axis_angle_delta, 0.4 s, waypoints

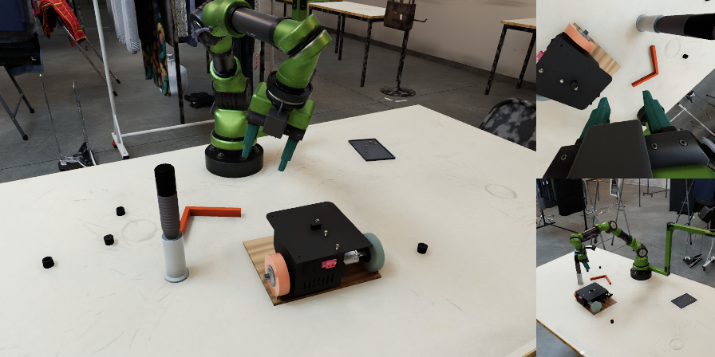R 426 -122 242, -35 -8 -93, -60 -75 29, 56. Camera 1000 -427 557, -77 42 -49, 47 88 2

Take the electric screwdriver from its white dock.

position: -5.1 -5.4 3.5; rotation: -0.42 -0.88 0.23 10.1; gripper: 6.0
